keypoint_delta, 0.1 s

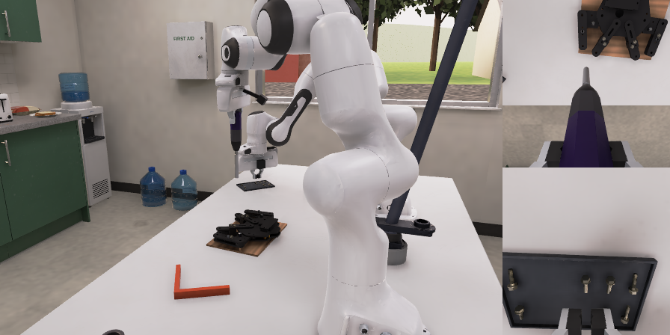R 21 500 1685, 0 100 0, 90 0 44, 7. L -54 187 1289, -1 100 0, -34 0 -94, 34. Camera 545, 0 26 96, 100 1 0

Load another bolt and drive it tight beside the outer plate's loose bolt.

R500512500496500498504500502 L500499500503499509497499491
